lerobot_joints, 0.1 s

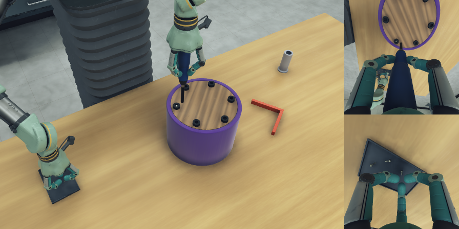R joints 65 48 -105 73 -115 62 -169, 493 -383 25, 0 0 -100, 100 5 0, 12, tips 0 -14 133, 12 7 133, -12 7 133. L joints 95 15 -87 77 -125 115 70, 560 40 370, 1 -2 -100, 71 71 -1, 22, tips 0 20 146, 19 -12 147, -12 -7 145. Torso joints 486. Base. Camera 1130 -340 973, -56 34 -76, 51 86 0
{"right_j1.pos": 65.2, "right_j2.pos": 47.5, "right_j3.pos": -104.8, "right_j4.pos": 72.9, "right_j5.pos": -115.4, "right_j6.pos": 62.3, "right_j7.pos": -169.3, "right_grip.pos": 8, "right_thumb_x.pos": 0.0, "right_thumb_y.pos": -14.1, "right_thumb_z.pos": 132.9, "right_index_x.pos": 12.3, "right_index_y.pos": 6.9, "right_index_z.pos": 133.0, "right_middle_x.pos": -11.9, "right_middle_y.pos": 6.8, "right_middle_z.pos": 133.1, "left_j1.pos": 94.6, "left_j2.pos": 14.7, "left_j3.pos": -86.5, "left_j4.pos": 77.5, "left_j5.pos": -124.8, "left_j6.pos": 115.1, "left_j7.pos": 69.9, "left_grip.pos": 15, "left_thumb_x.pos": 0.0, "left_thumb_y.pos": 20.0, "left_thumb_z.pos": 145.7, "left_index_x.pos": 19.2, "left_index_y.pos": -12.4, "left_index_z.pos": 146.8, "left_middle_x.pos": -12.4, "left_middle_y.pos": -6.7, "left_middle_z.pos": 144.6, "t1.pos": 485.9, "forward.pos": 0.0, "left.pos": 0.0, "turn_left.pos": 0.0}

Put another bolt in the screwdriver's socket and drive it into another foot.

{"right_j1.pos": 65.7, "right_j2.pos": 47.9, "right_j3.pos": -105.0, "right_j4.pos": 73.6, "right_j5.pos": -115.5, "right_j6.pos": 62.8, "right_j7.pos": -169.2, "right_grip.pos": 8, "right_thumb_x.pos": 0.0, "right_thumb_y.pos": -14.2, "right_thumb_z.pos": 132.9, "right_index_x.pos": 12.5, "right_index_y.pos": 6.9, "right_index_z.pos": 132.9, "right_middle_x.pos": -11.2, "right_middle_y.pos": 6.7, "right_middle_z.pos": 133.0, "left_j1.pos": 94.7, "left_j2.pos": 14.7, "left_j3.pos": -86.5, "left_j4.pos": 77.5, "left_j5.pos": -124.8, "left_j6.pos": 115.2, "left_j7.pos": 69.9, "left_grip.pos": 5, "left_thumb_x.pos": 0.0, "left_thumb_y.pos": -1.5, "left_thumb_z.pos": 133.3, "left_index_x.pos": -9.7, "left_index_y.pos": 7.6, "left_index_z.pos": 125.8, "left_middle_x.pos": 11.7, "left_middle_y.pos": 6.1, "left_middle_z.pos": 125.6, "t1.pos": 485.9, "forward.pos": 0.0, "left.pos": 0.0, "turn_left.pos": 0.0}
